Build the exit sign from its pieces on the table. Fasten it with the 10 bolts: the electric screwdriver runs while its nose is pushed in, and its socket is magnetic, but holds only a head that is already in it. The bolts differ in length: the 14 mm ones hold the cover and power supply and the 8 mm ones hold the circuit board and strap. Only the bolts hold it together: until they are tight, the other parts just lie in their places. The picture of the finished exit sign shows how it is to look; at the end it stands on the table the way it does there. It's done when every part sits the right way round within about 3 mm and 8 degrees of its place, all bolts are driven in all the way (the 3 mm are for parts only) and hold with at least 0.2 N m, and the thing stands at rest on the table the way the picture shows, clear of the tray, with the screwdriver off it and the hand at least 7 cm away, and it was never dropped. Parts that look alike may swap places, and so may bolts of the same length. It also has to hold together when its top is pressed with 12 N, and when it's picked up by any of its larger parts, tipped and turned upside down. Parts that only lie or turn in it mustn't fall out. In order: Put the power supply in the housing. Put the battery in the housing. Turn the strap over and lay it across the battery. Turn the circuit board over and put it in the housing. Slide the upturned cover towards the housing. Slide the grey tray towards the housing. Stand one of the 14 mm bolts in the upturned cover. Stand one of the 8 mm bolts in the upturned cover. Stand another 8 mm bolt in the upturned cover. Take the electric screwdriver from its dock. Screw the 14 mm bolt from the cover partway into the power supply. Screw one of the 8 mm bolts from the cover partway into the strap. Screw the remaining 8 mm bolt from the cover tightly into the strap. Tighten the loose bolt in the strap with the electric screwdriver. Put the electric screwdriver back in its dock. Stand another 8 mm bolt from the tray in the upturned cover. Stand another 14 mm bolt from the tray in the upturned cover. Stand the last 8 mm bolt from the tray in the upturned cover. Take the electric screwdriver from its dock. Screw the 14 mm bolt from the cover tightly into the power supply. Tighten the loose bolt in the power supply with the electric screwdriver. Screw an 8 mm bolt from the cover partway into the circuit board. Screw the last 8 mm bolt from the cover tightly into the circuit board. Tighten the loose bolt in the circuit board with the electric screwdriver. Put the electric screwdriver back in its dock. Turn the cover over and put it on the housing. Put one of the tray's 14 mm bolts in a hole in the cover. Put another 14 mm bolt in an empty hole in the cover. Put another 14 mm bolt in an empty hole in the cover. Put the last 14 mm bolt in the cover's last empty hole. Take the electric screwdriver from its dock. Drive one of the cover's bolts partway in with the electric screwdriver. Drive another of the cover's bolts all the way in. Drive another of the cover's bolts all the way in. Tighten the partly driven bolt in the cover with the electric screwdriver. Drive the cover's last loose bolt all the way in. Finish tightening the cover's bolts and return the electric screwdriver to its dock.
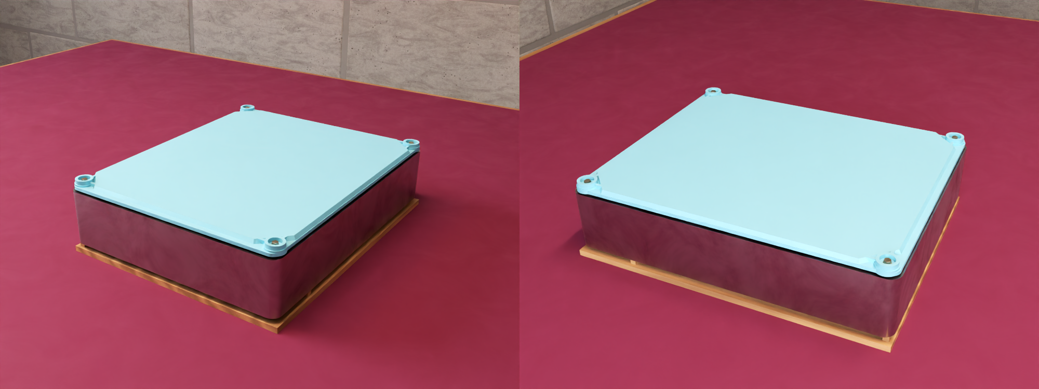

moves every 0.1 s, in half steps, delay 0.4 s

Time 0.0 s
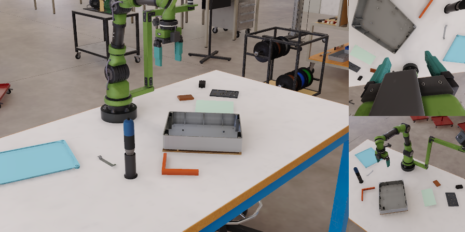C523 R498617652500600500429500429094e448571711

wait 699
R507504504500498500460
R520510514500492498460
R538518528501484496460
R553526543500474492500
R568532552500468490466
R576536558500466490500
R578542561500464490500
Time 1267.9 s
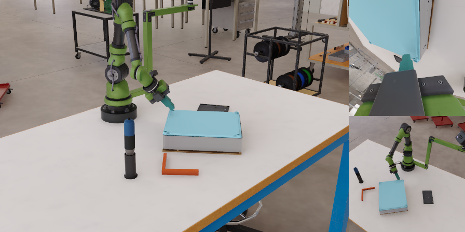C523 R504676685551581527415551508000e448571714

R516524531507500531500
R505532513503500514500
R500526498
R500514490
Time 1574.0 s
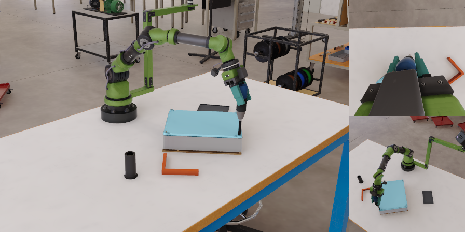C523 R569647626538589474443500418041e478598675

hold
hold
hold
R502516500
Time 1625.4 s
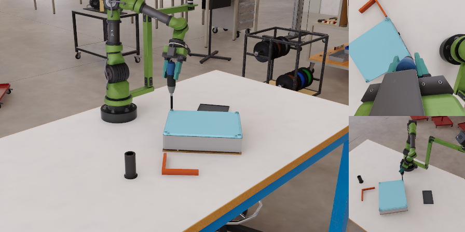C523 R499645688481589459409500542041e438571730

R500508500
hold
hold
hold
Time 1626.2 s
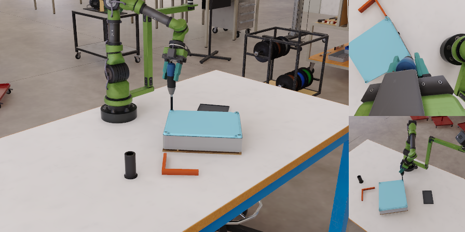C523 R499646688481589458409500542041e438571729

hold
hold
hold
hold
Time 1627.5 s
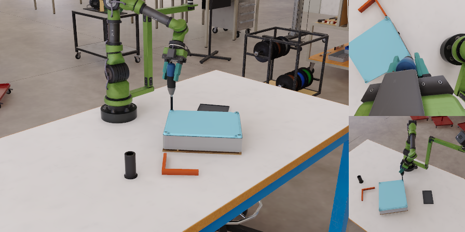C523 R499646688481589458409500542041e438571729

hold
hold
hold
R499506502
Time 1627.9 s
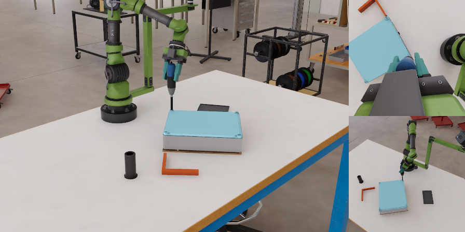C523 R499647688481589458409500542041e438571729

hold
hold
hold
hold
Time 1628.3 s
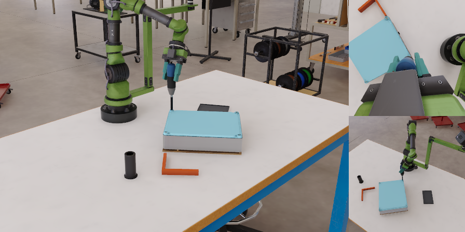C523 R499647688481589458409500542041e438571729

hold
hold
hold
hold
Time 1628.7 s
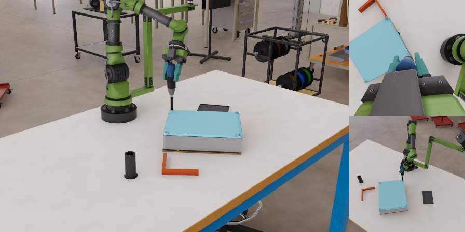C523 R499647688481589458409500542041e438571729

R498506500
hold
R498506500
hold
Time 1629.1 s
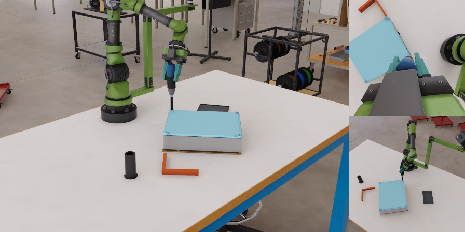C523 R499647688481589458409500542041e438571729

hold
hold
hold
hold
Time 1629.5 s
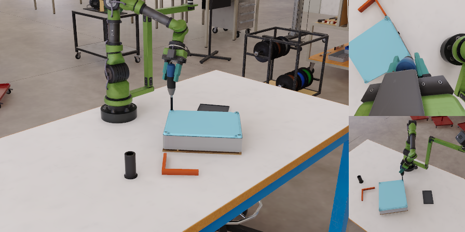C523 R499647688481589458409500542041e438571729

hold
R498506500
hold
R500506500
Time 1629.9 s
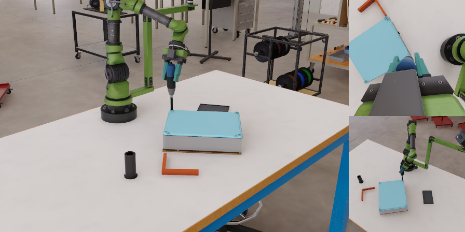C523 R499647688481589458409501542041e438571729

hold
hold
hold
hold
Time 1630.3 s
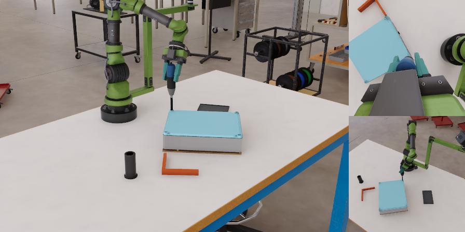C523 R499647688481589458409501542041e439571729

hold
hold
hold
hold
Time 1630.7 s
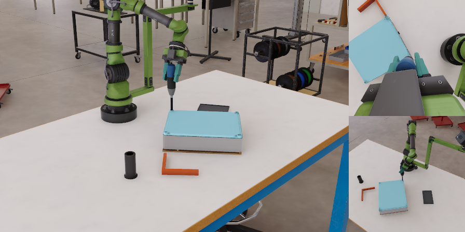C523 R499647688481589458409500542041e439571729

hold
hold
hold
hold
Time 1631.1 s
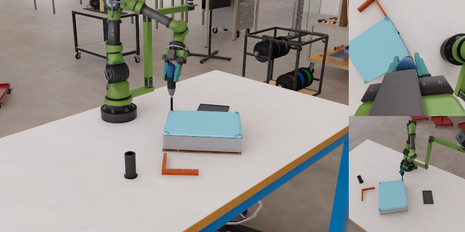C523 R499647688481589458409500542041e439571729

hold
hold
hold
hold
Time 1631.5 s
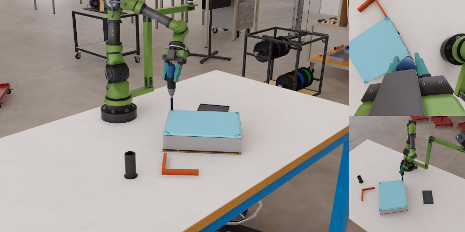C523 R499647688481589458409500542041e439571729

hold
R498504500
hold
hold
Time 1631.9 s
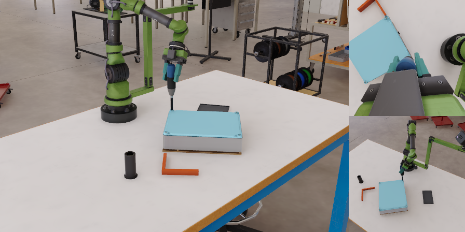C523 R499647688481589458409500542041e439571729

hold
hold
hold
hold
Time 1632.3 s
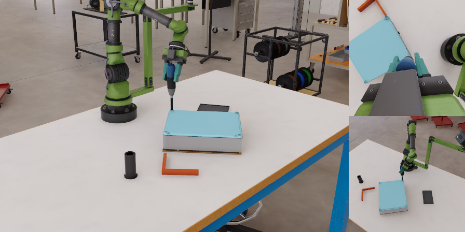C523 R499647688481589458409500542041e439571729

R498506500
hold
R500506502
hold
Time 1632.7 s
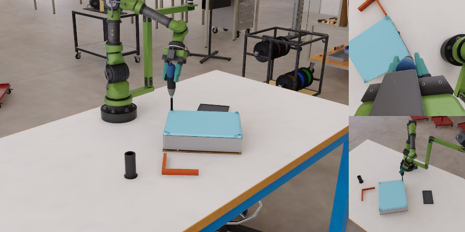C523 R499647688481589458409500542041e439571729

hold
hold
R498506500
hold
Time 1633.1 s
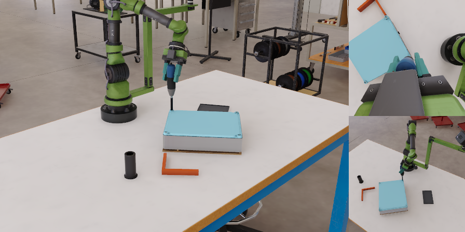C523 R499648688481589458409500542041e439571728

R498506500
hold
hold
hold
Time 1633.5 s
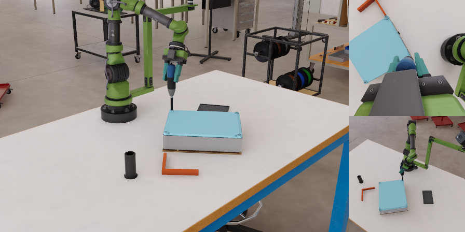C523 R499648688481589458409500542041e439571729

hold
hold
hold
hold
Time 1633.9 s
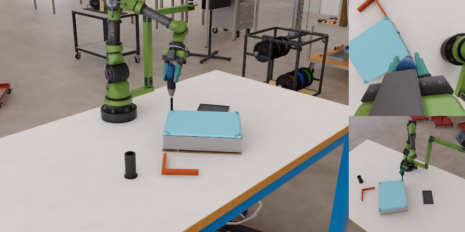C523 R499648688481589458409500542041e439571729

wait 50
R500500500
R500494500
R500486500
R500478500
R502462500
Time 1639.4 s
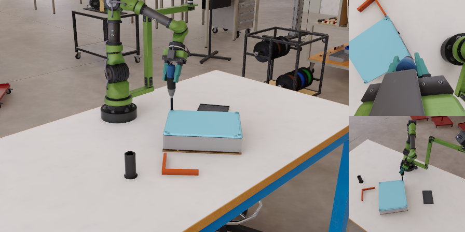C523 R499648688481589458409500542041e439571729

R501456498
R499474496
R499498496
R500506498
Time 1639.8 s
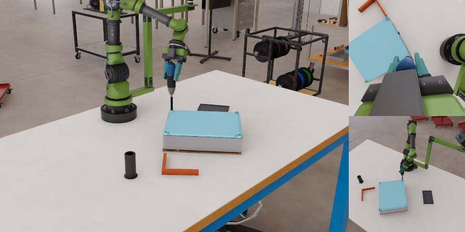C523 R499644688481589459409500542041e438571730

hold
R500500502
hold
hold
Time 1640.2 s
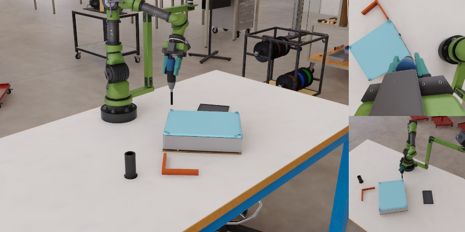C523 R499641687481589459409500542041e437571731

hold
hold
hold
hold
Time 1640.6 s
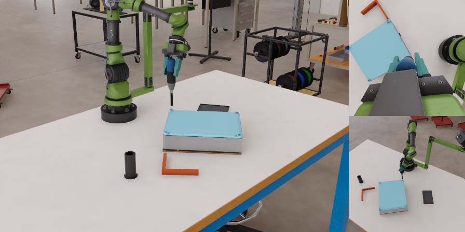C523 R499641687481589459409500542041e437571731

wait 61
R500504502
R500512502
R501516504
R501516504
R500510502
hold
hold
hold
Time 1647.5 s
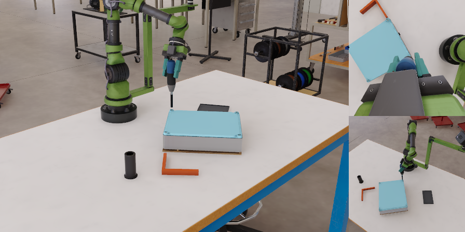C523 R499644688481589459409500542041e438571730

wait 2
R500500502
R500504500
R500508500
R500508500
R500508500
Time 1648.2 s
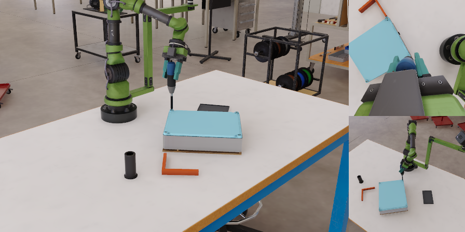C523 R499645688481589459409500542041e438571729

R498506500
R498506500
R498508500
R498508500
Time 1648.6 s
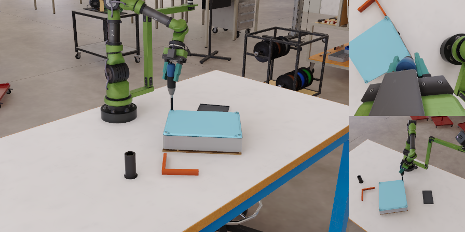C523 R499647688481589459409500542041e439571729

R498508500500502502500
hold
hold
hold
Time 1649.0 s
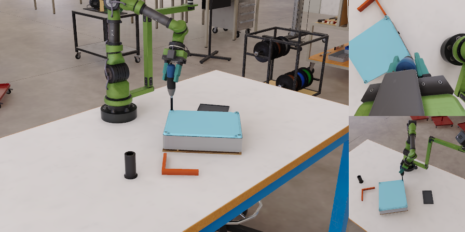C523 R499648688481589458409500541041e438571729

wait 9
R498504500
R498500500
R499496502
R498492500
R500488500
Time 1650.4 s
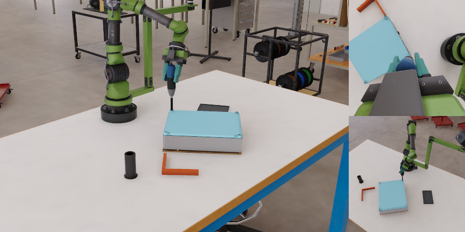C523 R499648688481589458409500542041e439571728

R500478500
R502474501
R502476500
R501482498
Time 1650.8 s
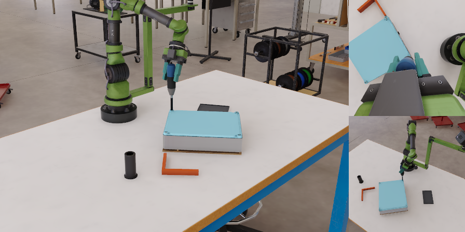C523 R499647688481589458409500542041e438571729

hold
R500496500
hold
hold
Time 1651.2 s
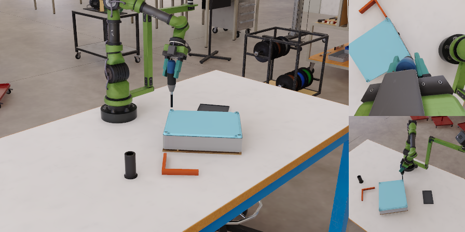C523 R499642688480589459410499543041e438571730

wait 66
R504488501
R508476500500498500500
R530478497500492500500
R558490494500486500500
R583498493500484500500
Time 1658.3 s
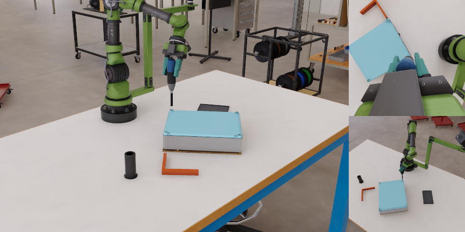C523 R499641688480589459410499543041e438571730

R595500492500482500500
R599498491500480500500
R603494492500478498500
R603494492500478498500
